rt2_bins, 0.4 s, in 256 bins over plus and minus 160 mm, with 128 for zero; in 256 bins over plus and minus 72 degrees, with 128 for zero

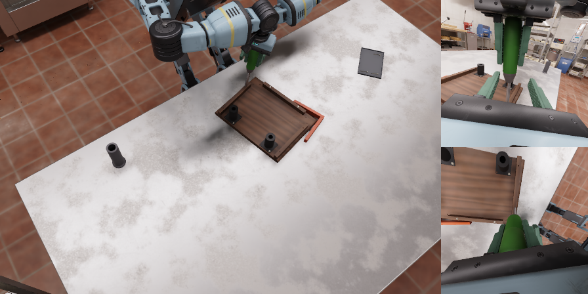R 452 -64 946, -7 -7 -100, -84 -53 9, 33. L 419 -41 913, 54 -84 -1, -84 -54 -4, 60. Base. Camera 1117 -696 1961, -39 29 -88, 59 81 1

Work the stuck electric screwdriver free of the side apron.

0 128 128 128 128 128 128 200 128 128 128 128 128 128 116 128 128 128
